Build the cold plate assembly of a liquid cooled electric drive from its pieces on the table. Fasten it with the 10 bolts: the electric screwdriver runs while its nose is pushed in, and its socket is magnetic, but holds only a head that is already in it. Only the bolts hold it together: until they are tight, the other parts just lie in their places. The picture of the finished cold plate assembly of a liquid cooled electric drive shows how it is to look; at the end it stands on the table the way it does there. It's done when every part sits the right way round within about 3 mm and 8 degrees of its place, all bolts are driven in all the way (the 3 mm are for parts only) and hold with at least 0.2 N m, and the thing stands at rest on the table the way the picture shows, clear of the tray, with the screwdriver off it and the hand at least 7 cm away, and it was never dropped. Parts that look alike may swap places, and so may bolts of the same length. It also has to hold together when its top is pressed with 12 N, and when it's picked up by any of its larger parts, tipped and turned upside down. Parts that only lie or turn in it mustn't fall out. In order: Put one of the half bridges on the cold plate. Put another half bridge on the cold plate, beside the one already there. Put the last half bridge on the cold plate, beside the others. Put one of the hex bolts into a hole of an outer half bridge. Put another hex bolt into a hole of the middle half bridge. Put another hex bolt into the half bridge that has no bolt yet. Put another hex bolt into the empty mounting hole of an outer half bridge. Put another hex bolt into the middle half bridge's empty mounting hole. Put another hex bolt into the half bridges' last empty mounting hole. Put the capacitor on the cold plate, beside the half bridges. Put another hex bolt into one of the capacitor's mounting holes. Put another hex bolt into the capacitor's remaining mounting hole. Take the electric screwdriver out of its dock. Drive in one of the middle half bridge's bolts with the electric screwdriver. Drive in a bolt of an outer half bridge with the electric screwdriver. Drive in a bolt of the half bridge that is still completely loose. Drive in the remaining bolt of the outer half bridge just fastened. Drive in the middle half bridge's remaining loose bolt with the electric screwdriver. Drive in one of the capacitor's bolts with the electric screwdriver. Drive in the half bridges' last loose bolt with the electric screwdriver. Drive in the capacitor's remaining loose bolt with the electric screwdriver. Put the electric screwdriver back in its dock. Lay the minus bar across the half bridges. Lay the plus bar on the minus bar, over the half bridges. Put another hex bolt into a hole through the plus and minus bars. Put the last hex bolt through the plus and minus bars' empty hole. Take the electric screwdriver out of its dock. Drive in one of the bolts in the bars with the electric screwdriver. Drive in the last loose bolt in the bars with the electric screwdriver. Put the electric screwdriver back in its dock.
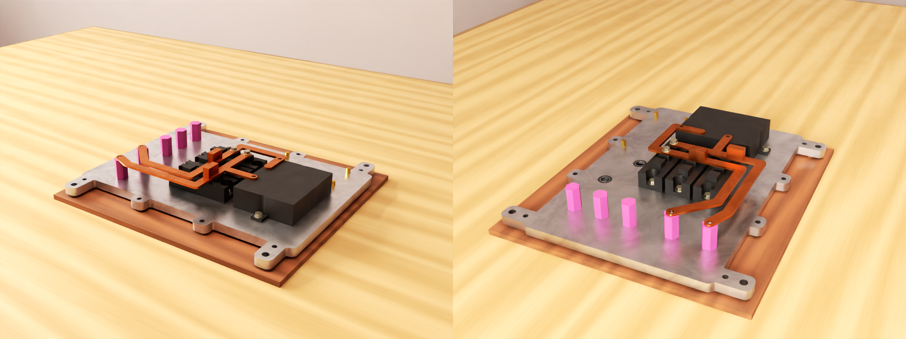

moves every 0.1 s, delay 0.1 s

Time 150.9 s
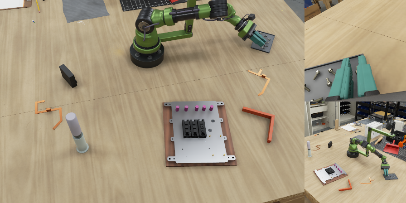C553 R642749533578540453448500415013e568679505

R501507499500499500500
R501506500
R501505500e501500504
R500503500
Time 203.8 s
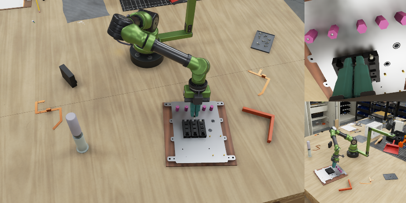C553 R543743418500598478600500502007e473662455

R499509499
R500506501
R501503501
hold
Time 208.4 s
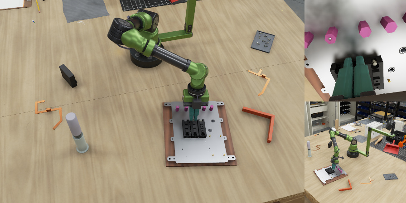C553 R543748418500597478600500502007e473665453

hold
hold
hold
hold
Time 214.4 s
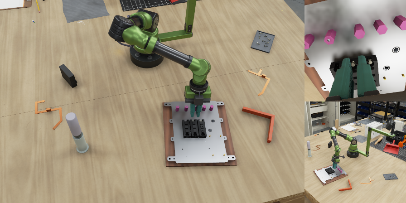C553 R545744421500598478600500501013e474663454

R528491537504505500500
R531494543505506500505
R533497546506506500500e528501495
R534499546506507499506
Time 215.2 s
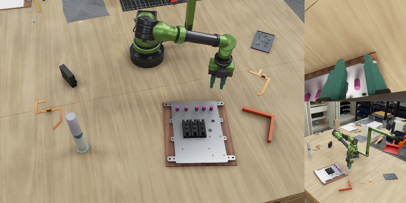C553 R573739458498600493598500482031e502663451

R535501544504509499500e538509502
R533502543503509499500
R533502543502509499500
R533502542502509499505
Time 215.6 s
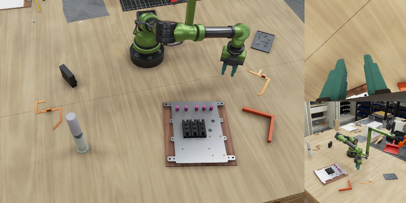C553 R588740477499600498595501469031e519666454

R534502543502509499500e540509514
R535503544501509499500
R535503544500509499500
R534503544500508499497e540510526
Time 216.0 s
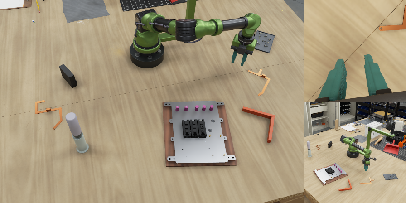C553 R601741493499600500591501458036e533668460

R535503543501508499500
R536504543501508499500
R536505543500508499507e536514537
R535506543500507499500
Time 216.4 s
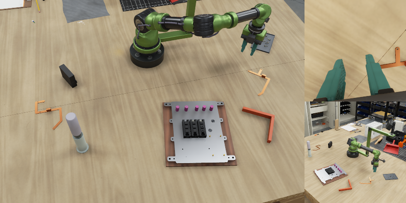C553 R616742512500600501585501447034e550673473

R534506542500506499500
R533506541501506499500
R529508538501505499500
R525511532500504499500
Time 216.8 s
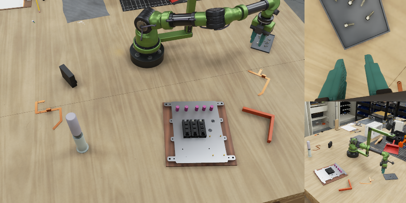C553 R631745531500600501579501438033e564679492

R519512523500503499500
R514512515
R509510508
R504508503500500499500
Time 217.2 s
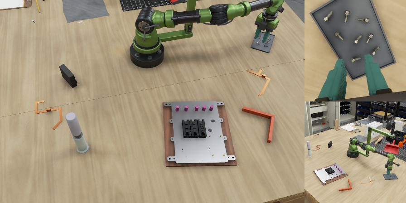C553 R640750542500600501576501435033e570687508

hold
hold
R500500500
hold
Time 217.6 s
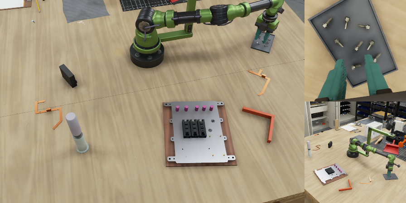C553 R640752542501600501576500435033e570687508

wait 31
R500500500500500500497
R500501500
R500503499500499500490
R500506499
R499507500500498500500
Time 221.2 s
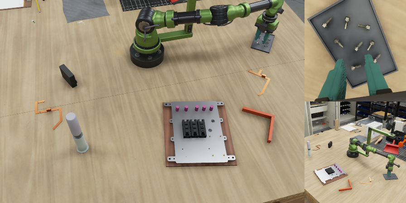C553 R640753542501600501576500435023e570688508

R499507500e501507497
R500506500
R500505500
R500503500
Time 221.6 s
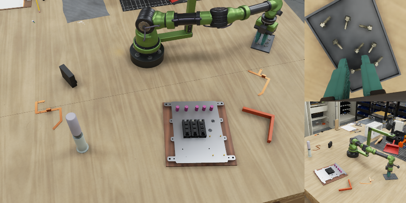C553 R640755542501600501577500436023e570690507

R500502500
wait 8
R500500500500500500490
hold
hold
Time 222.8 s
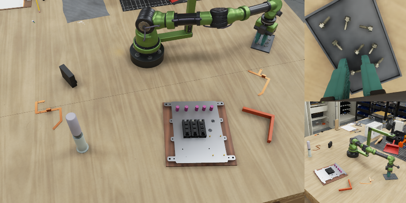C553 R640756542501600501577500436023e570690507

hold
hold
hold
R500500500500500500493
hold
R500500500500500500504
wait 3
R500499500
R500497500500499500500
R499494500500496500500
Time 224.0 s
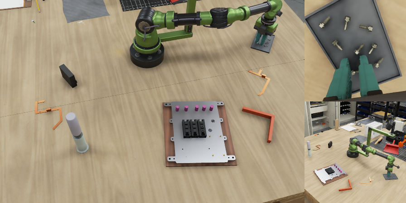C553 R640756542501600501577500436018e570690507

R499493501500489500500
R499493501500480500500
R499496502500470500500
R499498502500463500500
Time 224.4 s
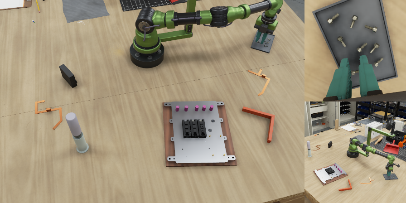C553 R640753543501600501589500455018e570688507

R499500501500461500500
R499500501500460500500e500502500
R498500500500460500500
R498500499500460500500
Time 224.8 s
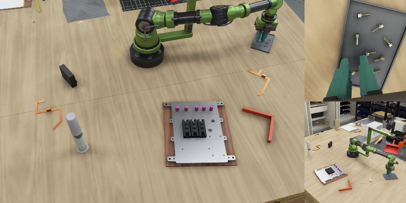C553 R639753543500600502600500505018e570688507

R498500498499460500500
R498500498499460500500
R498500497500460500500e500501497
R498501496500461500500
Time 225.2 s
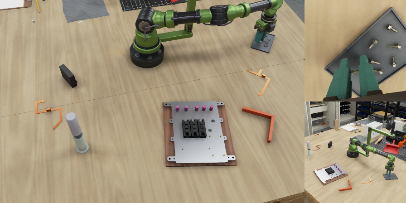C553 R638753542499600501575500566018e570687507

R499502496500465500500
R499503497500472500500
R499505498500483500500
R499507499500492500500
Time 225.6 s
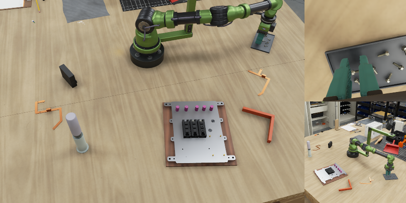C553 R638754541498600501538500593018e570687506

R499507500
R500505500
hold
hold
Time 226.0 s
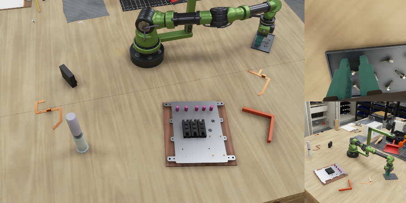C553 R638756541498600501534500594018e570688505

hold
hold
R500501500500500500514
R500501500500500500506
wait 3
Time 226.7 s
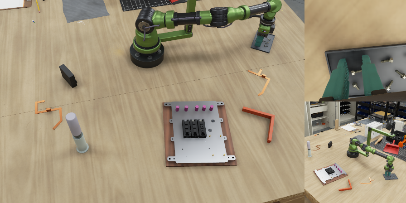C553 R638756541498600500534500594032e570688505

hold
hold
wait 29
R500498500
R499495500
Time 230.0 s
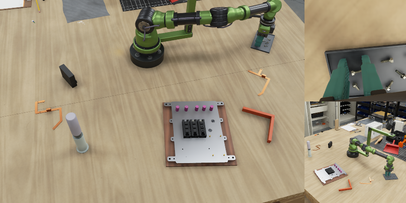C553 R638756541498600501534500594024e570688505

R496492499501503502500
R491490498502507505500
R485488497504512508500
R480487496506517511500
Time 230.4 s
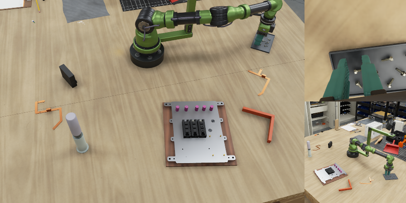C553 R636753540495600502539500592024e569687505

R477489495508522514500e496502481
R476493495511527516500
R479495496514529516500
R485495497517530515500
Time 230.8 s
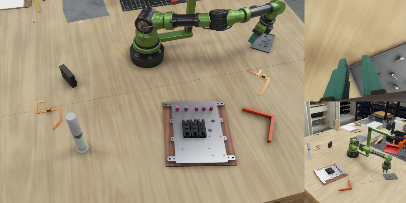C553 R626749539480596518566500575024e567687496

R492496499519530513500
R498496500520530511500
R505496501520530509500e483529463
R512495501521530506500
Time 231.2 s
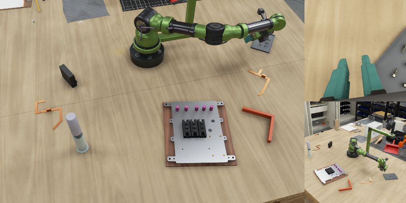C553 R622747538478582553592499539024e562693481

R518496501522530504500
R524497500522529501500
R526499499520526499500
R525502499517523498500e484536488
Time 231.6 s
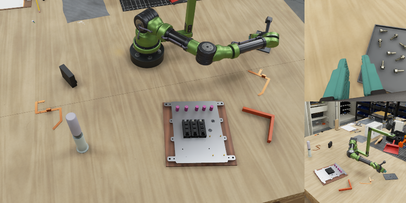C553 R630745538503560580600500496024e554708468

R521505499512518498500
R516507499508512498500
R510507500505507498500
R505508500
